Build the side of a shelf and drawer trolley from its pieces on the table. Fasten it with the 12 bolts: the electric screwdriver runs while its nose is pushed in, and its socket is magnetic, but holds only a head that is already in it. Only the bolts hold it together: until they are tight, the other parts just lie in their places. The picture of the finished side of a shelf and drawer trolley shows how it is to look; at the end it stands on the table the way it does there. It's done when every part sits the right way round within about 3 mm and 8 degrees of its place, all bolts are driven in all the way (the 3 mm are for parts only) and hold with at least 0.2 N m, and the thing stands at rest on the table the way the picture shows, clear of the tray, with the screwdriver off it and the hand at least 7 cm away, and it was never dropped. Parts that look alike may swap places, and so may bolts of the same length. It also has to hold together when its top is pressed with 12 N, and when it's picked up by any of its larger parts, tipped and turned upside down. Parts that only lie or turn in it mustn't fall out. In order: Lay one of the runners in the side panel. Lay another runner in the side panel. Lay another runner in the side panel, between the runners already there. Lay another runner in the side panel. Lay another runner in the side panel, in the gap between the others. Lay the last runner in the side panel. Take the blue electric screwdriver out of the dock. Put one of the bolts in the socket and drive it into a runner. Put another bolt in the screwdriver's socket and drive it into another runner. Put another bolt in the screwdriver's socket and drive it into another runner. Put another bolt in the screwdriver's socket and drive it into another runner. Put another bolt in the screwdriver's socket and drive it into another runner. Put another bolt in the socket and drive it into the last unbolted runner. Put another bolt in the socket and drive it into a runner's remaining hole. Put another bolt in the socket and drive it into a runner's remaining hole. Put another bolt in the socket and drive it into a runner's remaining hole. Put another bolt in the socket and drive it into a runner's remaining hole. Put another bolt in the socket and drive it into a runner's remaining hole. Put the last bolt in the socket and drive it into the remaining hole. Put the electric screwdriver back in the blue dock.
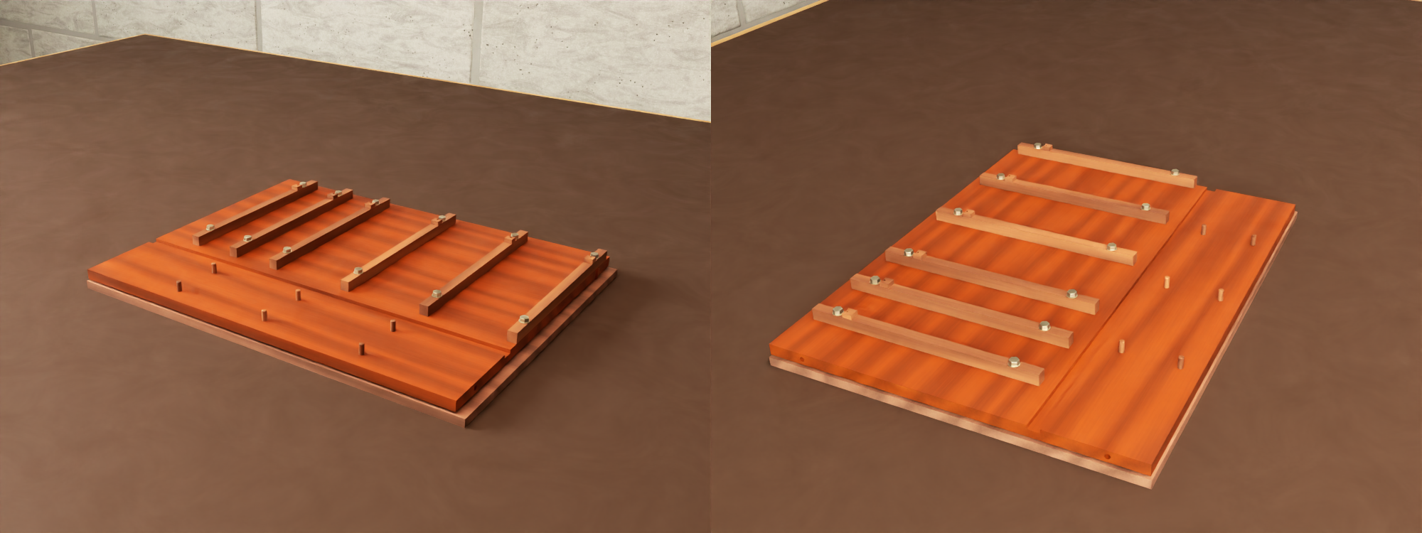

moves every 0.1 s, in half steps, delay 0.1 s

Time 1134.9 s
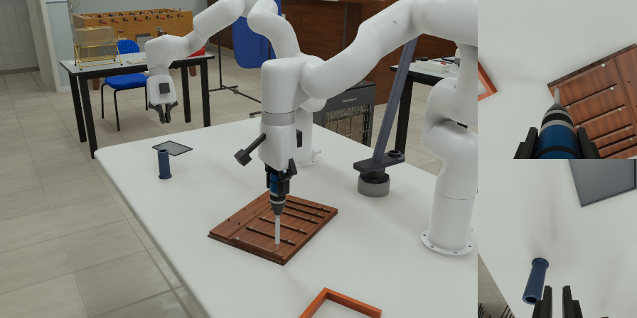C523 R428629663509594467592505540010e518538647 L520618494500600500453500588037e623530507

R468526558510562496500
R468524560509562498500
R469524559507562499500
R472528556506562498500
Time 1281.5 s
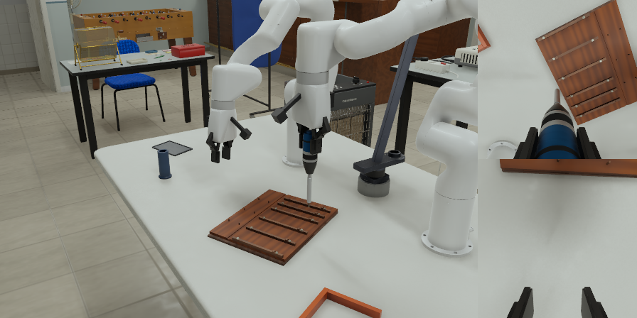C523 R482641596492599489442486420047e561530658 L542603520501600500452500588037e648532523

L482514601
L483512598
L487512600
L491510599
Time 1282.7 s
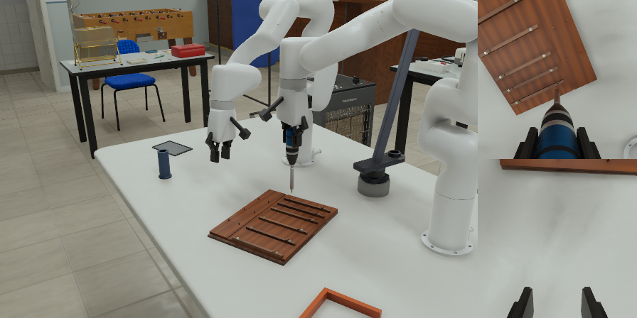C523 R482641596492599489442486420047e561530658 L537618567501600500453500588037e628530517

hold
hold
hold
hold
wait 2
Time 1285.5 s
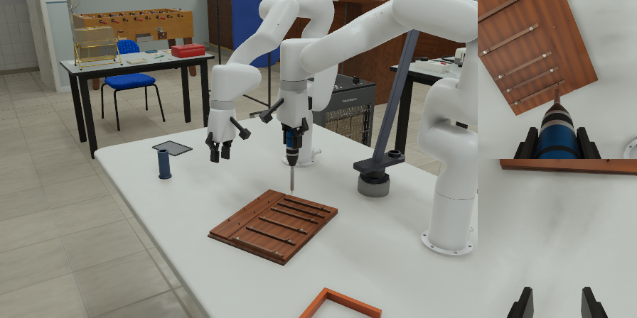C523 R482641596492599489442486420047e561530658 L537618567501600500452500588037e628530517

hold
hold
hold
hold
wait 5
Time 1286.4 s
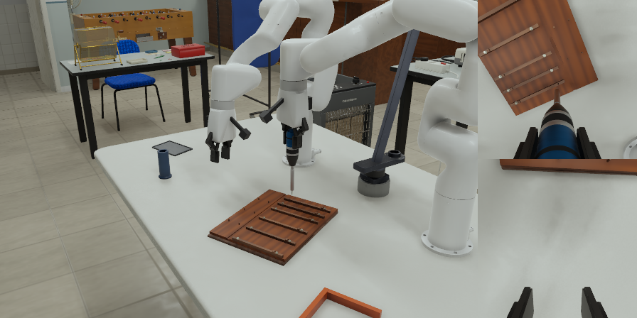C523 R482641596492599489442486420047e561530658 L537618567501600500452500588037e628530517

hold
hold
hold
hold
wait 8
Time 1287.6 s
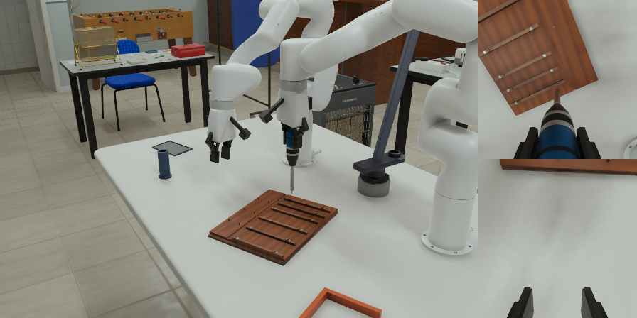C523 R482641596492599489442486420047e561530658 L537618567501600500452500588037e628530517

hold
hold
hold
hold
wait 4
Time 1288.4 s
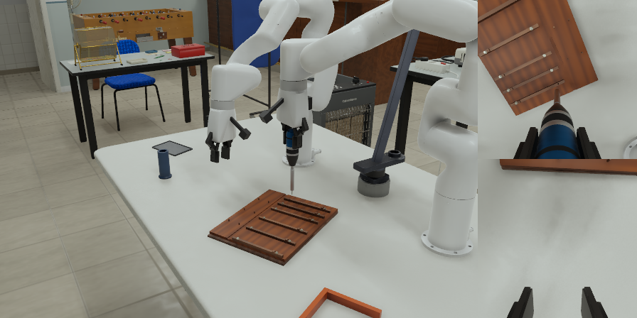C523 R482641596492599489442486420047e561530658 L537618567501600500452500588037e628530517

hold
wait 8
L490502498
L480506496500500497500
L483508496
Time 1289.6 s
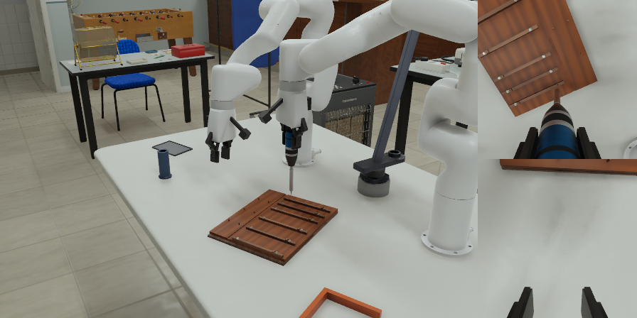C523 R482641596492599489442486420047e561530658 L536619567501600500452500588037e627530517

L494508500
L500506503
L500504500
hold
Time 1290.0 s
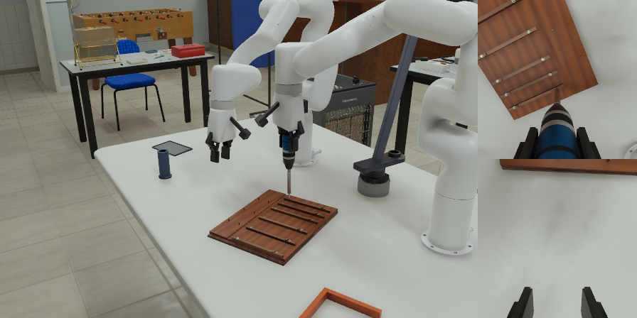C523 R482641596492599489442486420047e561530658 L534621566502600500452501588037e623530515

L500500500
hold
hold
hold
hold
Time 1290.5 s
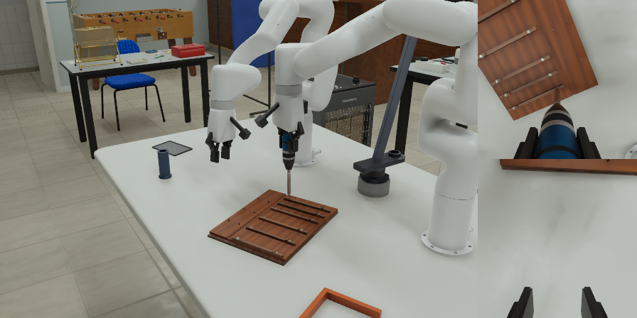C523 R482641596492599489442486420047e561530658 L534621566502600500452501588037e623530515

hold
hold
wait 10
L502498499501500502500
L503498497
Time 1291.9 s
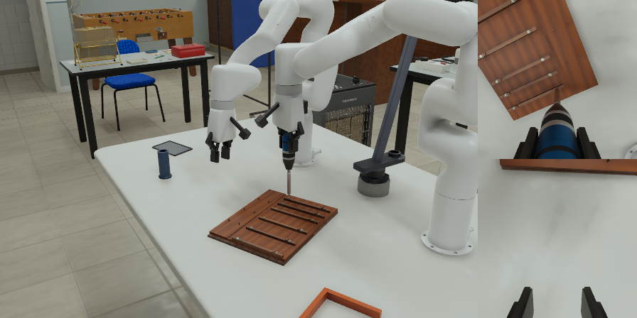C523 R482641596492599489442486420047e561530658 L534621566502600500452500588037e623530515

hold
hold
hold
hold
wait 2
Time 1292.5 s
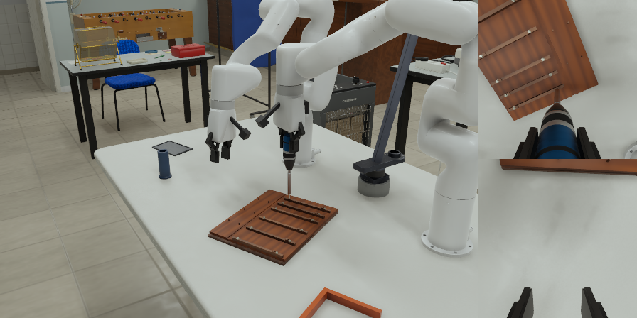C523 R482641596492599489442486420047e561530658 L534621566501600501452500588037e624530516

hold
hold
hold
hold
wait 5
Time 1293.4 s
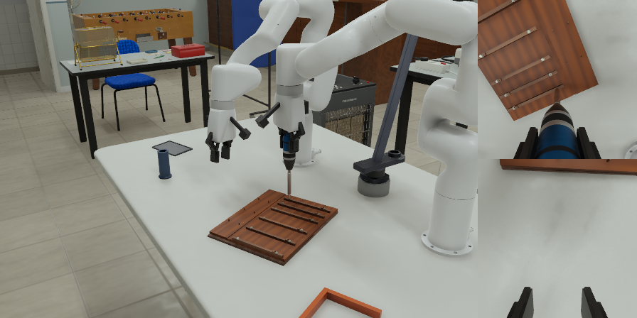C523 R482641596492599489442486420047e561530658 L534621566501600501452500588037e624530516

hold
hold
hold
hold
hold
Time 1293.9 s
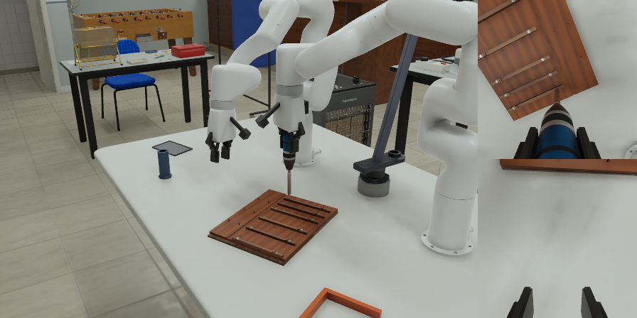C523 R482641596492599489442486420047e561530658 L534621566501600501452500588037e624530516

hold
L500500500
L500502500
L500504500
L500502500
L500502500
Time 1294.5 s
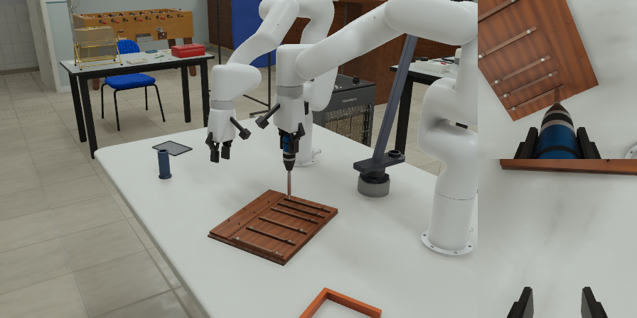C523 R482641596492599489442486420047e561530658 L534622566501600501452500588037e624530516

L500502500
L500504500
hold
L500502500
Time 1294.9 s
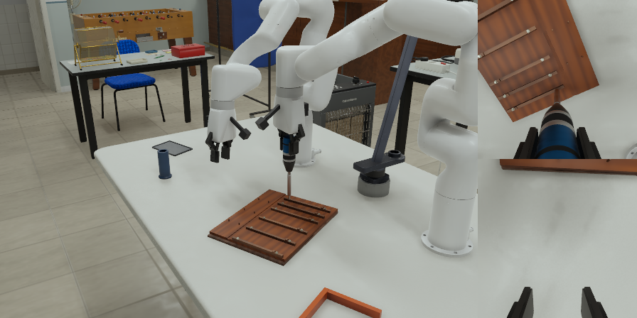C523 R482641596492599489442486420047e561530658 L534622566501600501452500588037e623530515

L500502500
hold
L500502500
hold
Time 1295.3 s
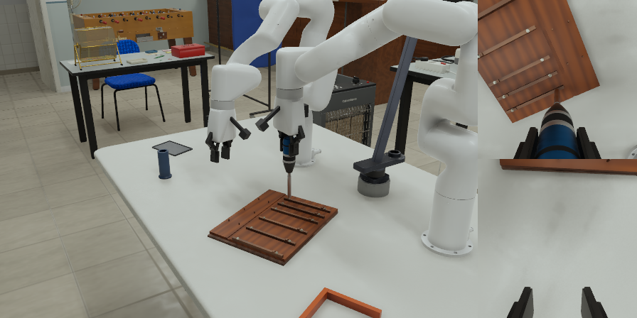C523 R482641596492599489442486420047e561530658 L534623566501600501452500588037e623530515

L500502500
L500498500
hold
hold
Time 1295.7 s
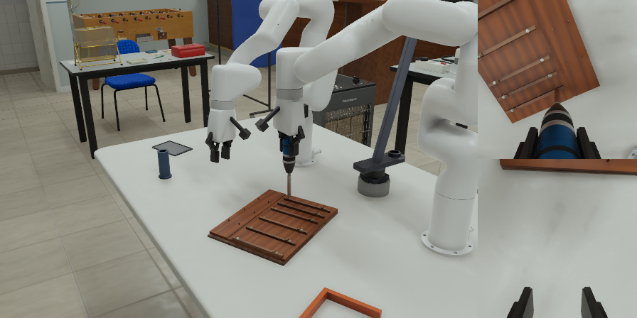C523 R482641596492599489442486420047e561530658 L534624566501600501452500588037e623530515

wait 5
L497494500
hold
L496494495502500499500
L496496493504500499500
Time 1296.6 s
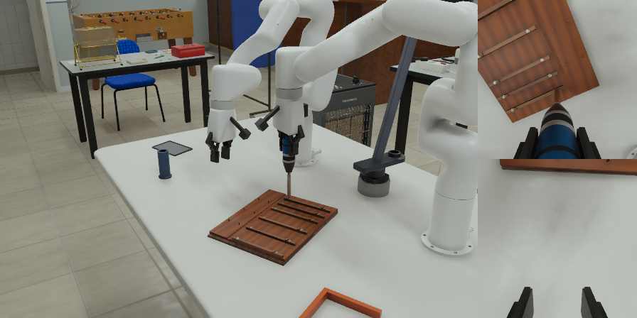C523 R482641596492599489442486420047e561530658 L534623566502600501452500588037e622530515

L495498491506500498500
L495498491506500498500
L495498491506500498500
hold
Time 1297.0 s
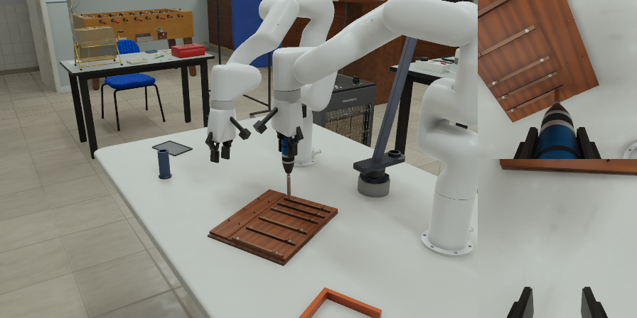C523 R482641596492599489442486420047e561530658 L533623564504600505452497588037e622530515

L497498497
hold
hold
L500498500
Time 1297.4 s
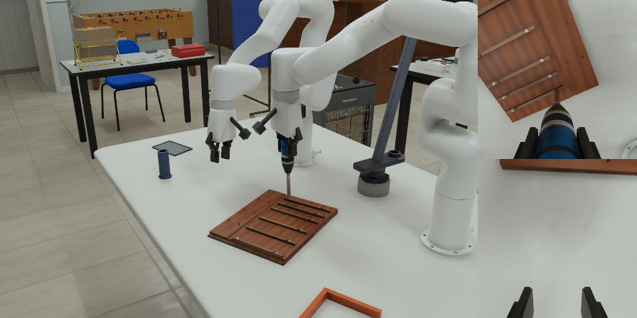C523 R482641596492599489442486420047e561530658 L533623564504600506452496588037e622530515

hold
hold
hold
L501498502
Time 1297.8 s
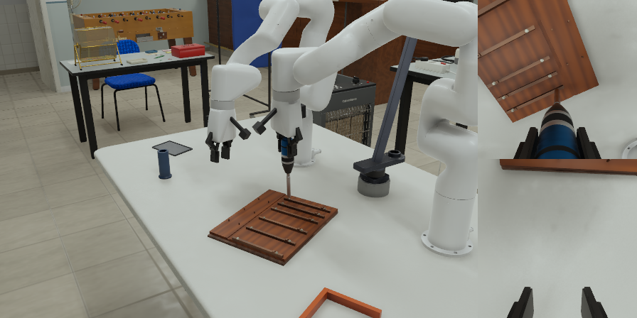C523 R482641596492599489442486420047e561530658 L533623564504600506452496588037e622530515

L503500503
hold
L500500503
L498502501
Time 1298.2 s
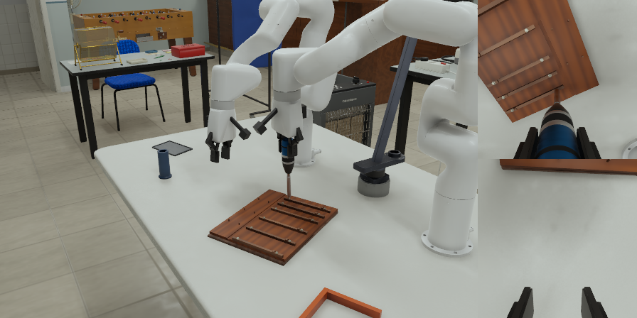C523 R482641596492599489442486420047e561530658 L533623564504600506452497588037e622530515

L500502500
L500502500
L500502500
L500498500500500500500
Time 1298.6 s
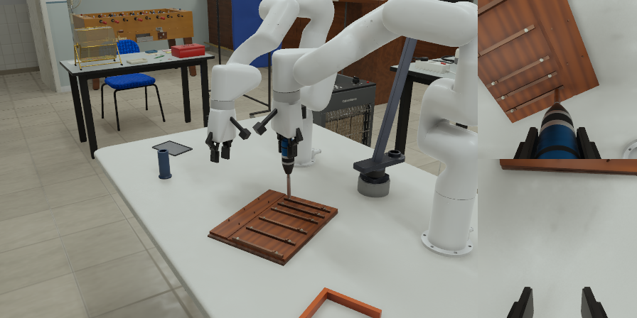C523 R482641596492599489442486420047e561530658 L533624564504600506452497588037e622530515

hold
hold
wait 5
L502500499
L502502499
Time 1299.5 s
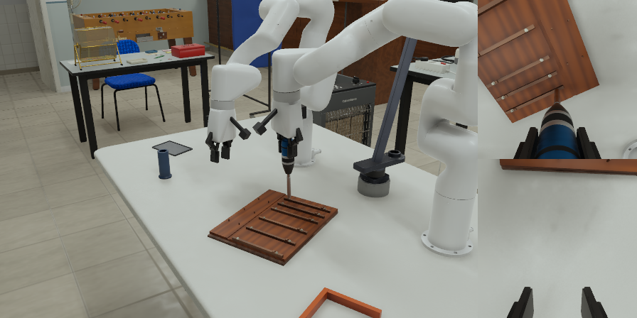C523 R482641596492599489442486420047e561530658 L533624564504600506452497588037e622530515

L504504499
hold
L504508499
L504510499
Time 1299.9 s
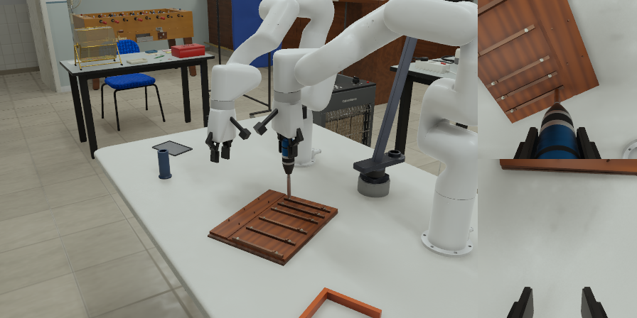C523 R482641596492599489442486420047e561530658 L533624564503600506452496588037e623530515

L504512499
L504510499
hold
hold
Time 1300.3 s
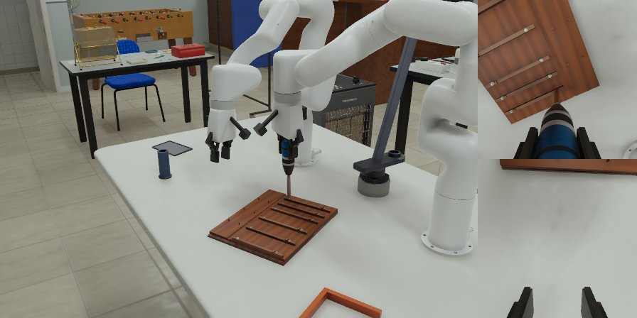C523 R482641596492599489442486420047e561530658 L533625564503600507452496588037e623530515

L504508499
hold
hold
L504510499
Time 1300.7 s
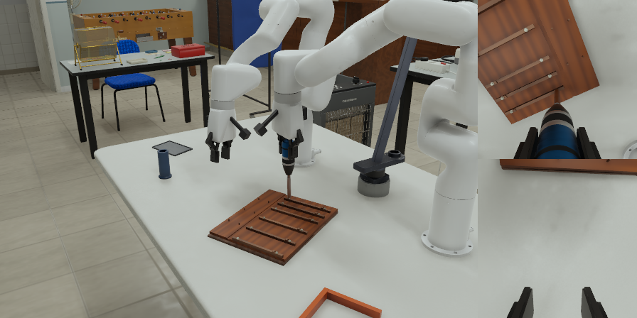C523 R482641596492599489442486420047e561530658 L534625564503600506452496588037e623530515

hold
hold
hold
hold
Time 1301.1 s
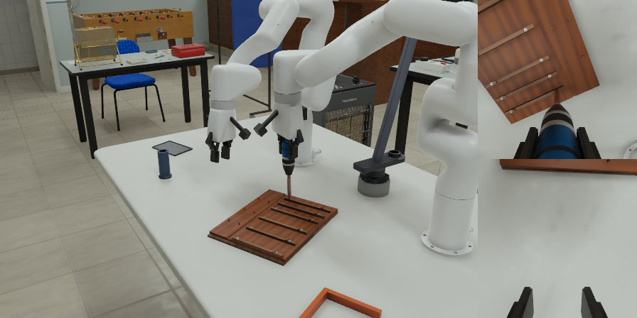C523 R482641596492599489442486420047e561530658 L534625564503600506452496588037e623530515

hold
hold
hold
hold
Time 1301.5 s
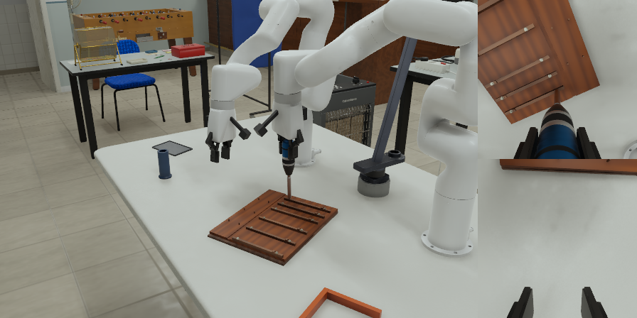C523 R482641596492599489442486420047e561530658 L534625564503600506452496588037e623530515

hold
hold
L503506497
L500500500
